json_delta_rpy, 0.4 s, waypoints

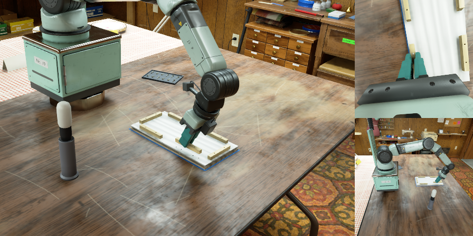R 519 -12 53, -42 1 -91, 3 100 0, 10. Camera 1155 -823 655, -57 68 -46, 75 66 5

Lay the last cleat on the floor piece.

{"arm": {"position": {"x": -1.8, "y": 1.0, "z": -8.2}, "rotation": {"roll": 0.1, "pitch": -0.2, "yaw": 0.0}, "grip": 0.00}}
